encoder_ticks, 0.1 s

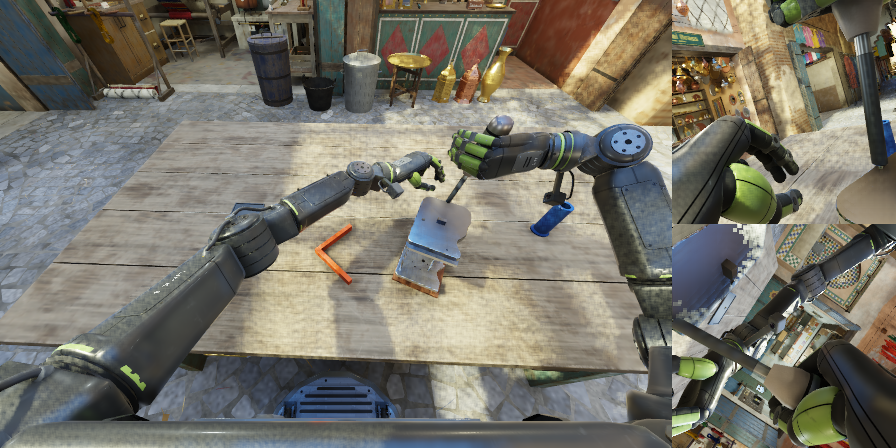R joints 37 53 -12 95 125 -72 -142, 521 -241 285, 80 58 -17, -60 79 -9, 0, tips 15 42 123, 21 49 124, 5 42 122, -12 47 122, -27 54 109. L joints 66 -9 -71 41 138 -22 -62, 589 -262 144, 6 -75 -66, -51 55 -66, 13, tips 15 -33 125, 24 -60 126, 6 -61 125, -10 -41 66, -21 -39 59. Torso joints 353. Base. Head 0 50. Camera 99 -3 557, 64 0 -77, 0 -100 0
2464,2654,1917,3127,3469,1234,432,0,15,42,123,21,49,124,5,42,122,-12,47,122,-27,54,109,2799,1947,1238,2519,3619,1797,1347,13,15,-33,125,24,-60,126,6,-61,125,-10,-41,66,-21,-39,59,353,0,0,2048,2049,2616

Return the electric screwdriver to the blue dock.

2488,2650,1894,3113,3457,1226,461,0,20,67,112,19,26,111,5,40,121,-12,47,122,-27,54,109,2799,1946,1238,2519,3619,1797,1347,12,15,-33,125,24,-61,126,7,-60,126,-10,-41,66,-21,-40,59,353,0,0,2048,2049,2616
